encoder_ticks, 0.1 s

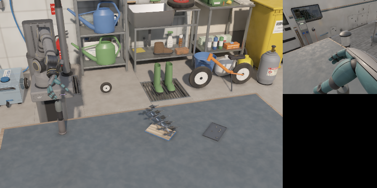R joints -39 16 -31 92 -10 16 91, 640 119 1033, 58 56 -59, 66 -75 -7, 72, tips 13 -3 105, 18 81 106, 3 82 105. Torso joints 430. Base. Camera 2039 172 1843, -82 23 -52, 26 97 1
1605,2232,1690,3096,1932,2229,3083,72,13,-3,105,18,81,106,3,82,105,430,0,0,2048

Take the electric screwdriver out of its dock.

1588,2250,1671,3135,1921,2178,3108,72,13,-3,105,17,81,105,3,82,105,430,0,0,2048
